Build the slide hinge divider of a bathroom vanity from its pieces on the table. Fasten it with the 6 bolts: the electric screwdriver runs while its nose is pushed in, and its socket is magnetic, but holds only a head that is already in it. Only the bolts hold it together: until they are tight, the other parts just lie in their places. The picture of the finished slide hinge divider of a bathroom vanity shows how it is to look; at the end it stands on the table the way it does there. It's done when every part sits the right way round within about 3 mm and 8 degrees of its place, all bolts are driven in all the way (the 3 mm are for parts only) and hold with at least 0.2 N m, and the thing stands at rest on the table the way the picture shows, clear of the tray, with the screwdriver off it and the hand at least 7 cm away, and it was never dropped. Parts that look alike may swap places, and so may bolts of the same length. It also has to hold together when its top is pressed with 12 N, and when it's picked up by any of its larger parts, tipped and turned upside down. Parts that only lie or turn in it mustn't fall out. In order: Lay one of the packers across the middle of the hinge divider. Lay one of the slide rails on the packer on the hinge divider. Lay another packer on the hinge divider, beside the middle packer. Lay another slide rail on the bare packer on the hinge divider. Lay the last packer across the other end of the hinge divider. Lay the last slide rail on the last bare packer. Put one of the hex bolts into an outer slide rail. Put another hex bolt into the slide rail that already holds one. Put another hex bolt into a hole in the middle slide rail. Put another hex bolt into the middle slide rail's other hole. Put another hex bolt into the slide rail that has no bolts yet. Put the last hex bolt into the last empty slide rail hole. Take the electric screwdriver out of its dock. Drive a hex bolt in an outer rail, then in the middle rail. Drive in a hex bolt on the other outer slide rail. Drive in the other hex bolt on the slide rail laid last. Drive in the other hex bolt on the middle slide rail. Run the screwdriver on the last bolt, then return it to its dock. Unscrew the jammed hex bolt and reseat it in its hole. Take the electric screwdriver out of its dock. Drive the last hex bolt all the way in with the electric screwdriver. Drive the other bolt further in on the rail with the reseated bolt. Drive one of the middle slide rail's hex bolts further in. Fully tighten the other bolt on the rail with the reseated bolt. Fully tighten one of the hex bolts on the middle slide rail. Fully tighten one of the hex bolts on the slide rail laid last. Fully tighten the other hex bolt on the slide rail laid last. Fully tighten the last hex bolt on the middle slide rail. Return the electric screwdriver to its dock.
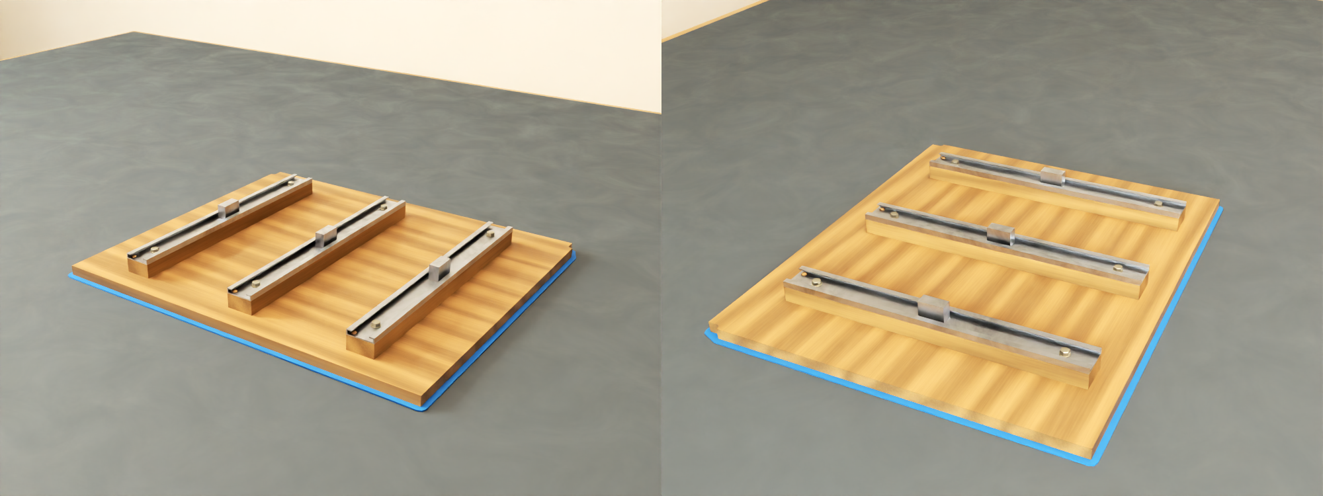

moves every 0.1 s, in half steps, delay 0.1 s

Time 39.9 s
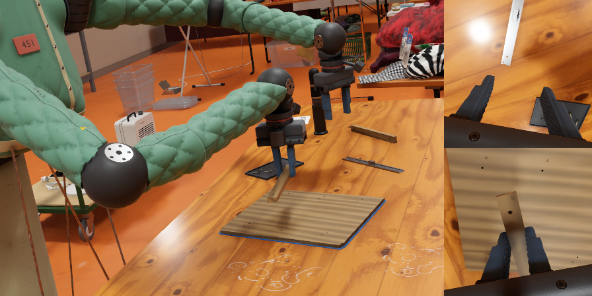C517 R522638626500600499593500464020e439590533 L564628700502600500417502444060e487547797

R524536535499530498500
R515544521499524498500
R505542509
R501528502502504499500
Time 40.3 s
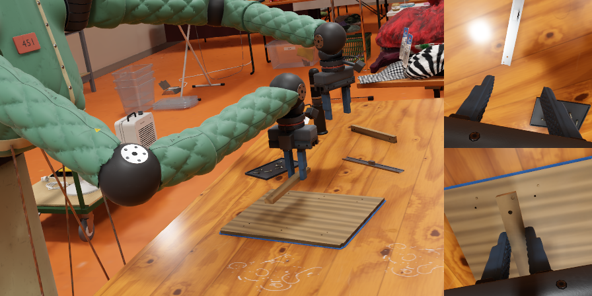C517 R527645632500600498585499447020e441594540 L564628700502600500417502444060e487546797

R497518499
R497512499
R500508500
R500506500
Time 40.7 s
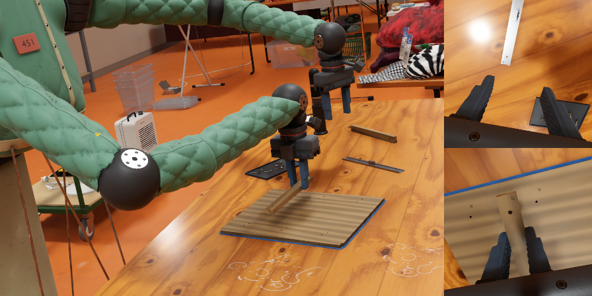C517 R527651633500600499584500445020e440596541 L564627700502600500417502444060e487546797

hold
R497498499
hold
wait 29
R503502492
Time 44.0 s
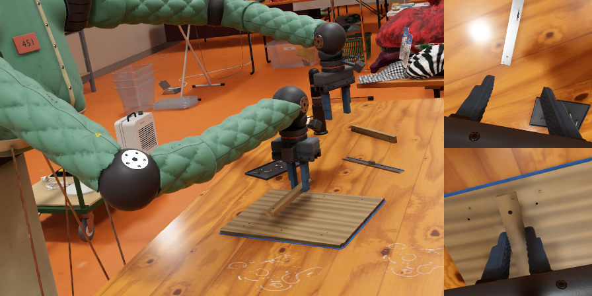C517 R527652633500600499584500446020e440596541 L564628700502600500417502444060e487546797

R514510479
R521518471
R523520470e503506510
R516518478501500497500
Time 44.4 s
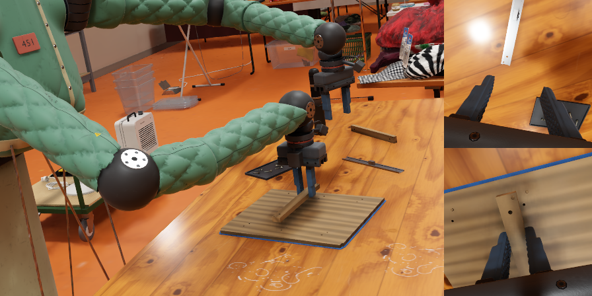C517 R531655629500600499584500445020e440596541 L564628700502600500417502444060e487546797

R510514488
R503508496
R498506501
R497504499
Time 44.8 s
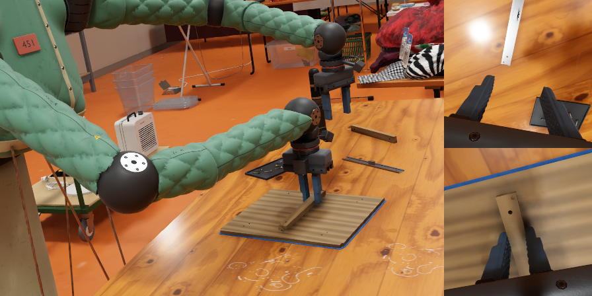C517 R533659626501600499584499446020e439597541 L564628700502600500417502444060e487546797

R499500498
R500498500
hold
R496498502
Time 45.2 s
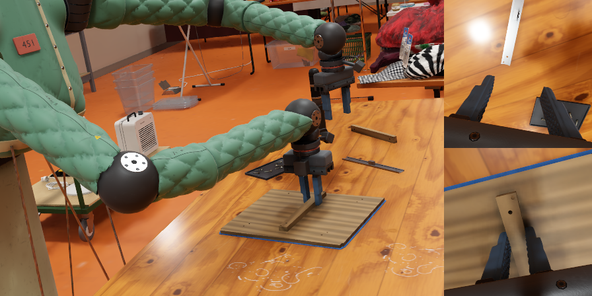C517 R533659627501600499584499445020e439597541 L564628700502600500417502444060e487546797

hold
R495498503
R494498501
R493498499
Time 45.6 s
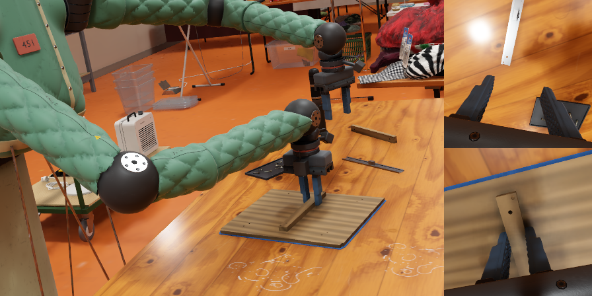C517 R533659627501600499584499446020e439598541 L564628700502600500417502444060e487546797

hold
R495498498
R496498497
hold
R496498500
R496498502500500500516
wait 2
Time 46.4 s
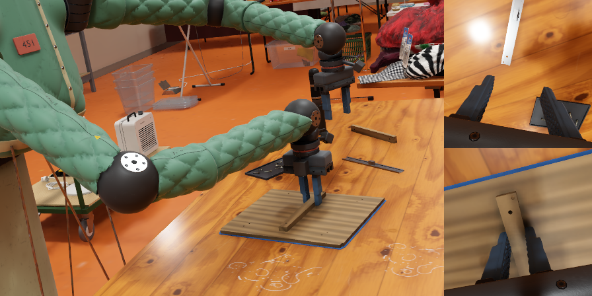C517 R533660627501600499584499446020e439597541 L564628700502600500417502444060e487546797

hold
hold
R497496499
R497486499
R497466499
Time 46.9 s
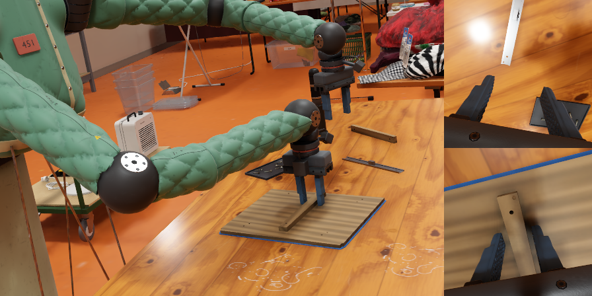C517 R533659627501600499584499446036e439597541 L564628700502600500417502444060e487546797

R498444501500500500524
R499426507
R499418512
R500424513
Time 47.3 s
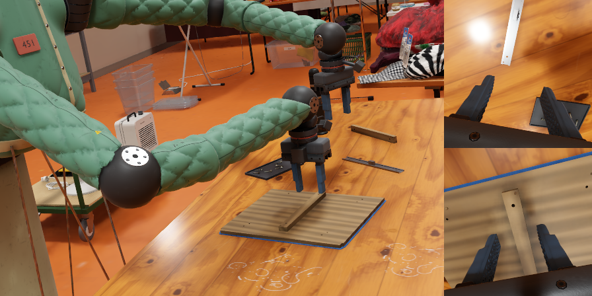C517 R533647628501600499584499446060e442592540 L564628700502600500417502444060e487546797

R501438511e519484515
R499452507
R497468504
hold
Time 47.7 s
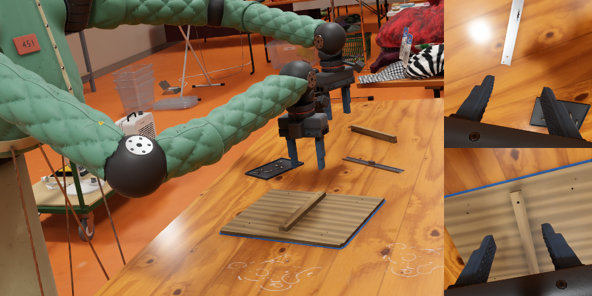C517 R533636630501600499584499446060e444590540 L564628700502600500417502444060e487547797

R497494499
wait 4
R497498499
hold
hold
hold
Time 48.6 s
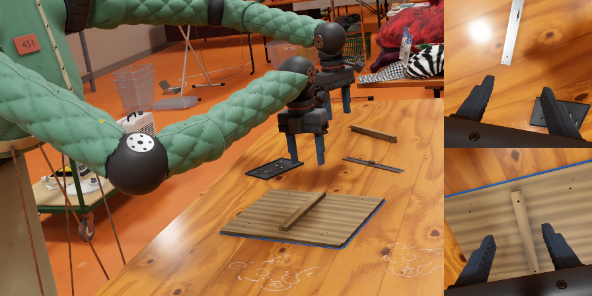C517 R534635630500600499584499446060e445589540 L564628700502600500417502444060e487546797

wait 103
R496496497
R485496483500498500500 L506496499
R468494463500496500500 L516496501
R448494441502492499500 L516494501
R435492425502488499500 L512494501
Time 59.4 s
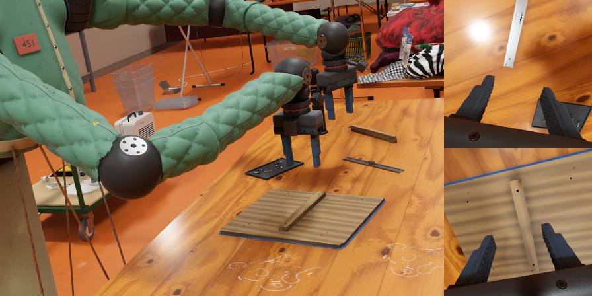C517 R529634625501600499585499448060e442589536 L567628700502600500417501444060e487547796

R429492417500486500500 L510494502
R430492415498484501500e442500426 L510496502
R430494419501484502500
R426494416501486502500
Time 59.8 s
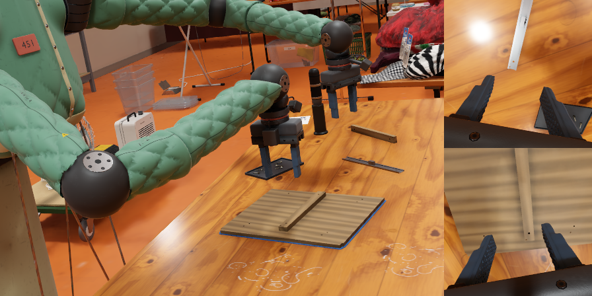C517 R515633608501600499590498457060e430589518 L569627701502600500417502444060e488547795

R425492415501486502500
R428492416498486501500
R426492416498486501500
R423490416501484502500
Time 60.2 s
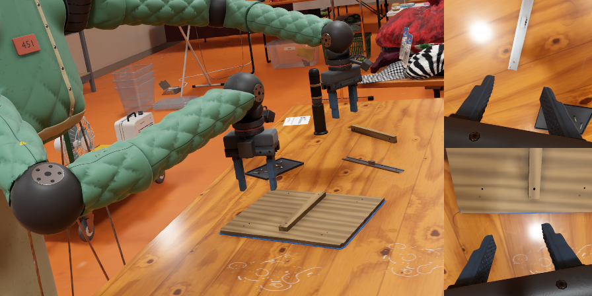C517 R499632590501600499594498467060e414586501 L569627701502600500417502444060e488547795

R425490415501484502500
R429492417500486500500
R430494419500486500500
R429494417501486502500 L498496501500502500500
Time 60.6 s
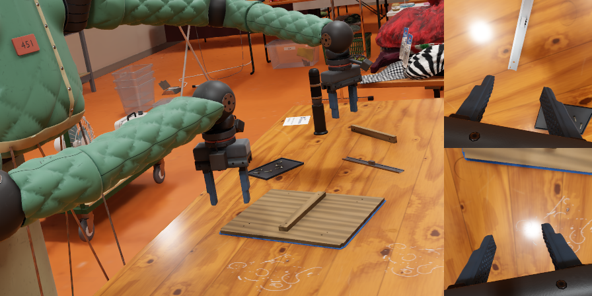C517 R484631572501600499597499478060e395580486 L569627701502600500417502444060e488547795

R430494419501486502500
R429492417498486501500
R428490416498486501500
R426490412500486500500
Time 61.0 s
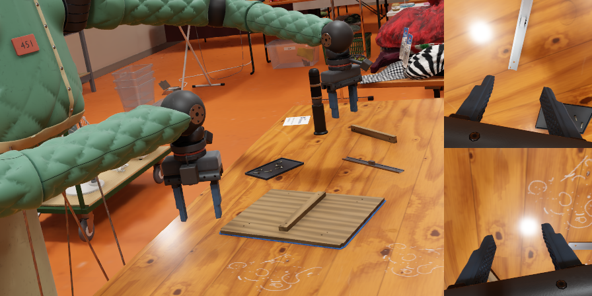C517 R467629552501600499599499490060e369570472 L569627701502600500417501445060e488547795

R428494416500486500500
R426496416500486500500
R427494418501484502500
R429492417501486502500
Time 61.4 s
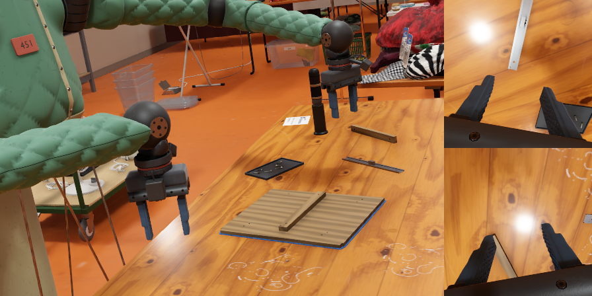C517 R453628536501600499600499499060e352563467 L569627701502600500417501445060e488547795

R439492428500488500500
R449494440500490500500
R464496456500492500500
R477498472
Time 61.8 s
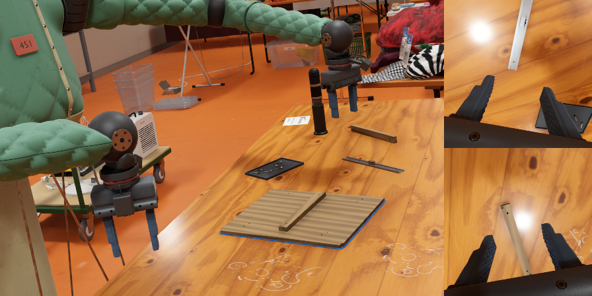C517 R441627522501600500600499508060e332552464 L569627701502600500417502445060e488547795

R484498481498498501500 L500498500
R486498487
R491498491500498500500
R492498493
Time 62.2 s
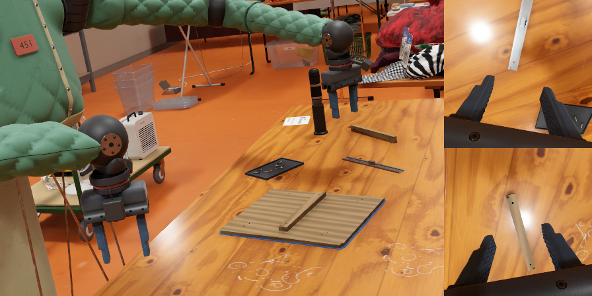C517 R438627518501600499599499510060e326548464 L569627701502600500417501445060e489547795

hold
hold
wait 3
R497496499
hold
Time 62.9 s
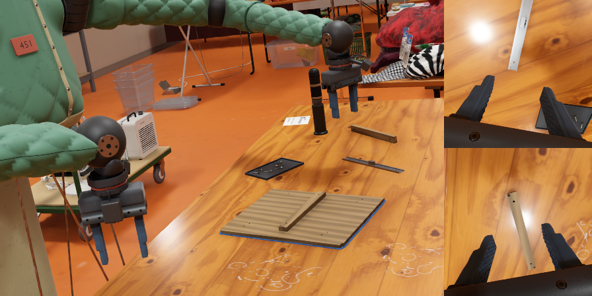C517 R438627517501600500599499510060e326548464 L569627701502600500417501445060e488547795

hold
R498498501
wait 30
L499500498
L506514490
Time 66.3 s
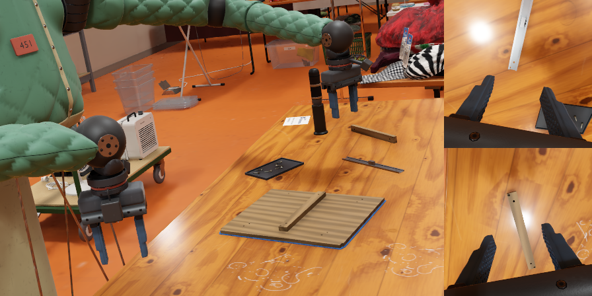C517 R438627517501600500599499510060e326548464 L569627701502600500417501445060e488547795

L515534481500500500462
L526556467
L534570456500498500500e540540433
L534578449
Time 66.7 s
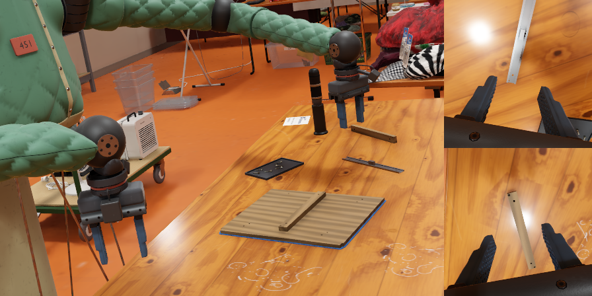C517 R438627517501600500599499510060e326548464 L574637695501600500417501445043e492551789

L532578452
L526576462
L519564479
L510550493
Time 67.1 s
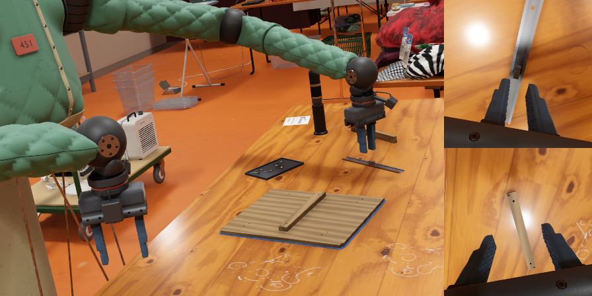C517 R438627517501600500599499510060e326547464 L580654686501600500417501444022e498560776

L502534499
L496518502
Le507502487
hold
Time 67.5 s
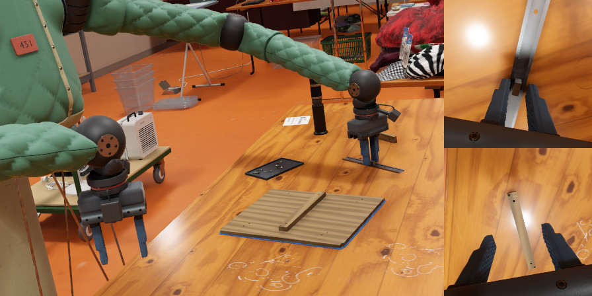C517 R438627517501600500599499510060e325547464 L581661686502600500417501444022e499564773

hold
hold
L498496501499500498478
hold
hold
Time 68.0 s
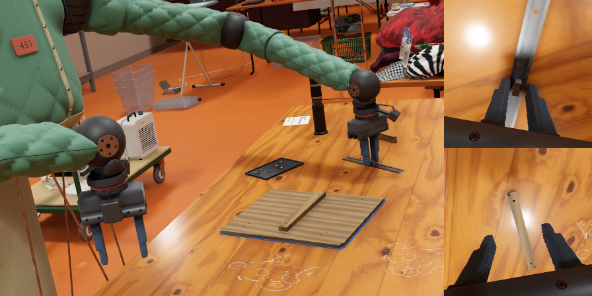C517 R438627517501600500599499510060e326548464 L581660686502600500417502444022e499564773

hold
hold
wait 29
L498486501
L498464501
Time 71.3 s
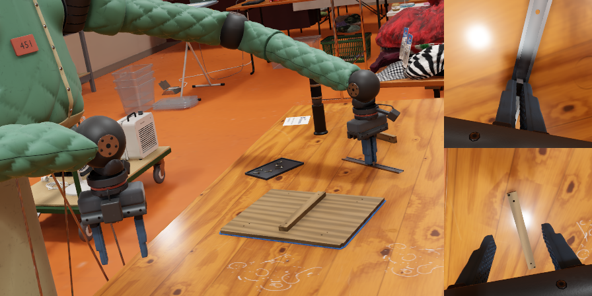C517 R438627517501600500599499510060e326548464 L581660686502600499417502444007e499564773

L498436501500506500500
L496418500501518502500
L486416485502530499500
L472426463502536499500
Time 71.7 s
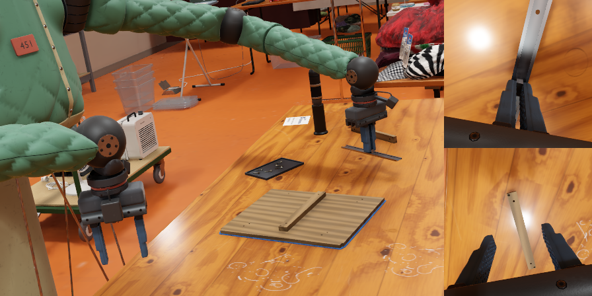C517 R438627517501600500599499510060e325547464 L581647686502600500412502452007e499558777

L457450441500536500500e518488478
L448474428501536502500
L445488423500538500500
L443494424500538500500
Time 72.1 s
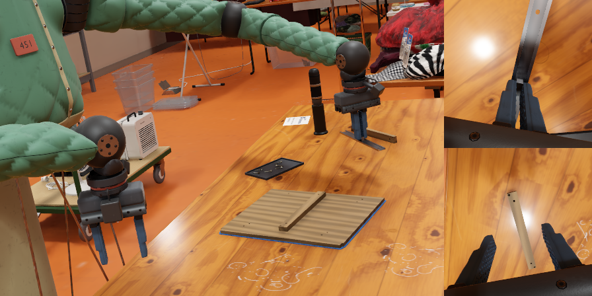C517 R438627517501600500599499510060e326548464 L573638675502600500404502474007e501556775

L444494425500536500500
L442496422500538500500e524510450
L442498422500538500500
L440498423500536500500
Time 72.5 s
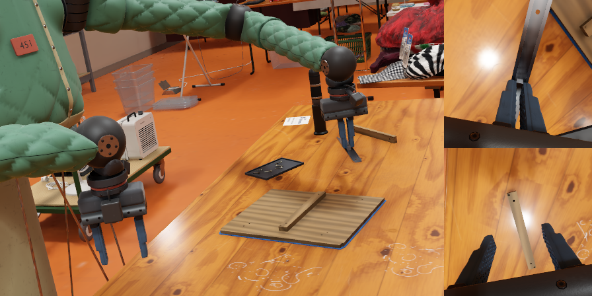C517 R438627517501600500599499510060e326547464 L561638658502600499400502501007e504557768

L441498424500536500500
L440500423499538503500e523512439
L444502425501538502500
L444500425500538500500
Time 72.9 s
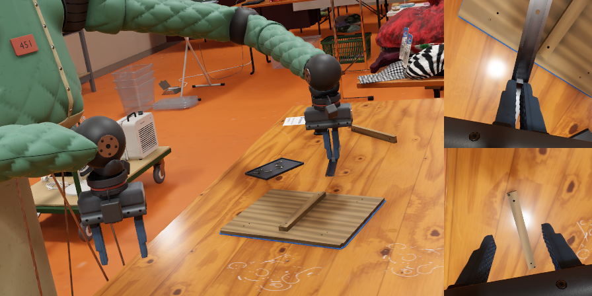C517 R438627517501600500599499510060e326547464 L549638642502600499404502529007e508560758

L449506434500532500500
L457518446500528500500
L471528465498518501500
L486528485498510501500
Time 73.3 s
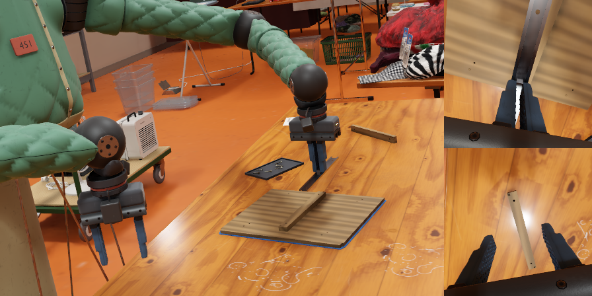C517 R438627517501600500599499510060e326547464 L539640627501600500414501551007e511562747

L496520497
L498514501
L499510503e503504487
L499508503
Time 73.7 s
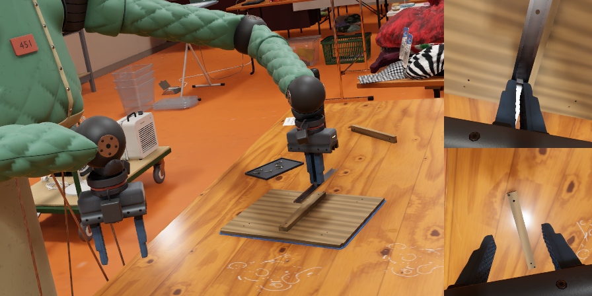C517 R438627517501600500599499510060e326547464 L537646625501600499417501555007e511565745

L499504503
hold
L499498503
hold
hold
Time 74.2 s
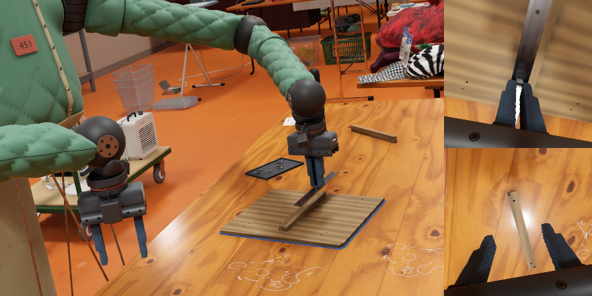C517 R438627517501600500599499510060e326547464 L537648625501600499417501555007e511565745

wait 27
L490500498
L476506488
L463512476499500498500
L460514471
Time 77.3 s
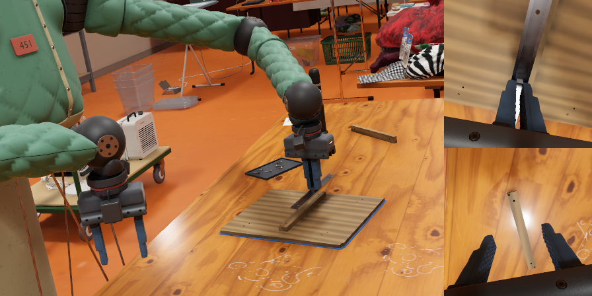C517 R438627517501600500599499510060e326547464 L533649622501600499417502555007e511567743

L464514473
L469516478498500501500
L478516487
L489512497
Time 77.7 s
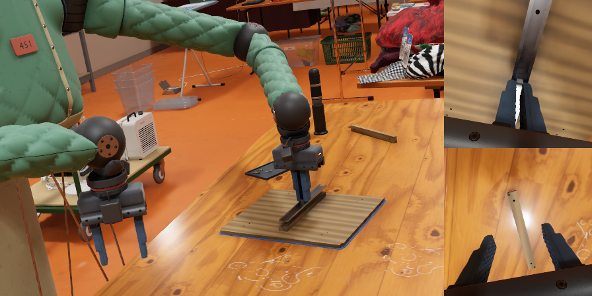C517 R438627517501600500599499510060e326547464 L527653617501600498417502555007e510570739

L494508501
L497508504
L501504502
hold
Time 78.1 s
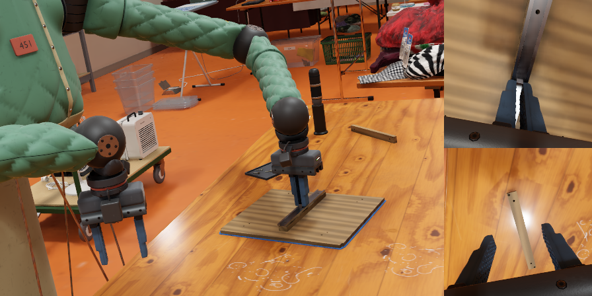C517 R438627517501600500599499510060e326547464 L526655617501600498417502555007e510572739

L501502502
L502502504
L501502506
L498502505
L496502505
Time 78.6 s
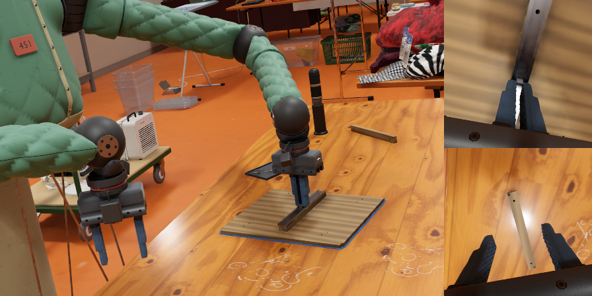C517 R438627517501600500599499510060e326548464 L526655617501600497417502555007e510572739

hold
L495502503
L496502500
hold
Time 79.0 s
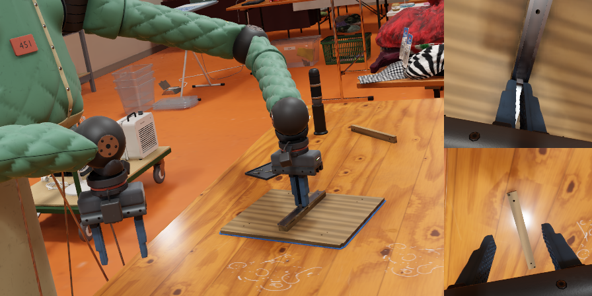C517 R438627517501600500599499510060e326548464 L526655617501600497417502555007e510572739

L500502500
hold
L500502504
L500502504500500500517
hold
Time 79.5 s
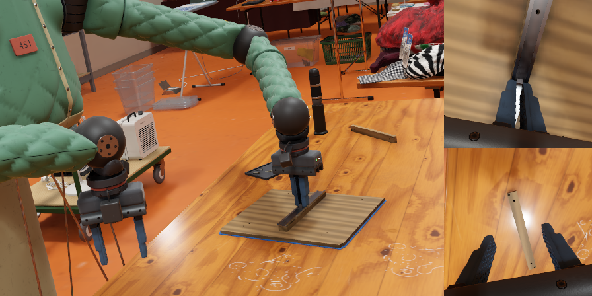C517 R438627517501600500599499510060e326548464 L526655617501600498417502555007e510572739

hold
hold
hold
hold
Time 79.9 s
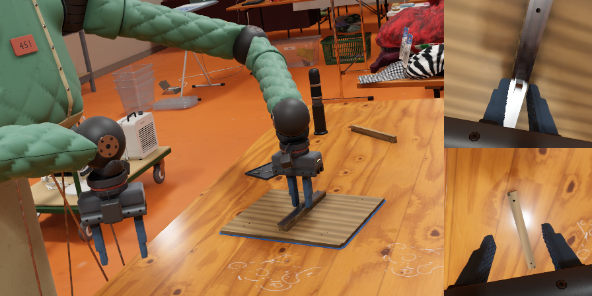C517 R438627517501600500599499510060e326548464 L526656617501600498417501555024e510572739

L499484503499500498536
L502462504e509482495
L510440515
L523424531
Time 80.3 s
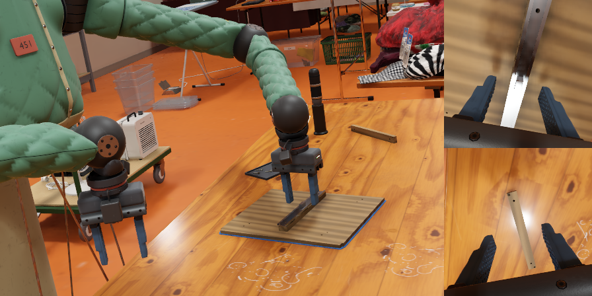C517 R438627517501600500599499510060e326548464 L526653617501600498417502555060e510570740

L531422543
L531428543
L529440539
L519456528
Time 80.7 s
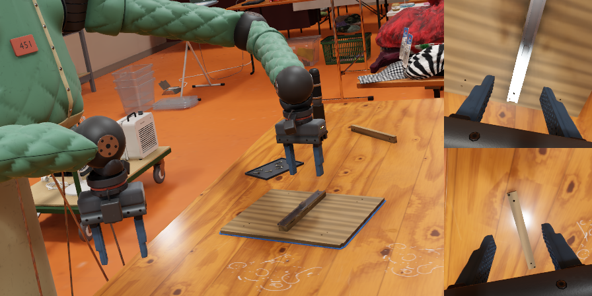C517 R438627517501600500599499510060e326548464 L533635625502600498417503555060e511560749

L512470519
hold
hold
hold
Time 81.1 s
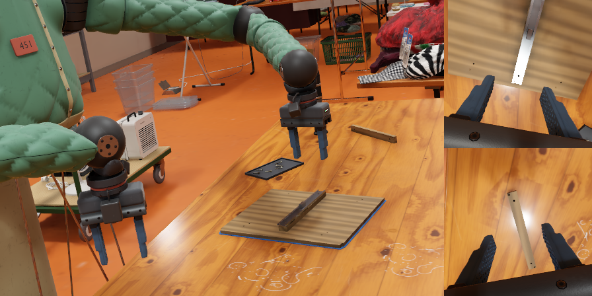C517 R438627517501600500599499510060e326548464 L536631628501600498417502555060e511559751

hold
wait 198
L496502500
L491514491e504506478
L483530480500500500462
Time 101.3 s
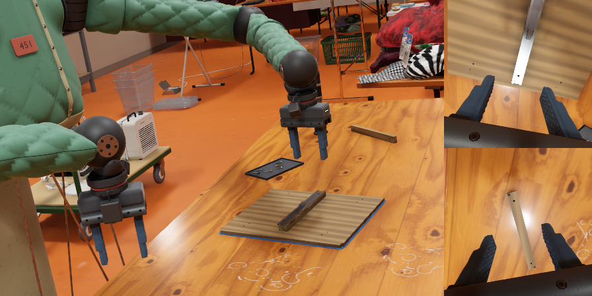C517 R438627517501600500599499510060e326548464 L535631628501600498417502555060e511559751

L473546469
L466558464499500503500
L468560464
L474560471
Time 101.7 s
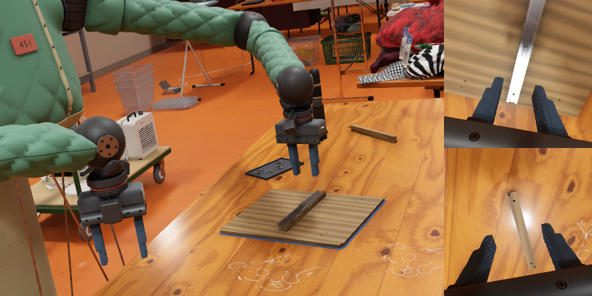C517 R438627517501600500599499510060e326547464 L529642621500600498416501555022e511566743

L482554482
L488544490
L495530498
L496518502
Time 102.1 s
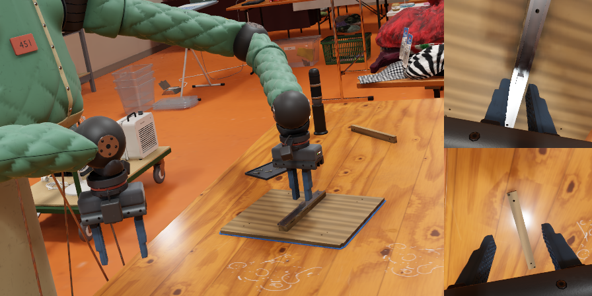C517 R438627517501600500599499510060e326547464 L526653617500600498417501555022e510571739

hold
hold
L499496503499500498478
hold
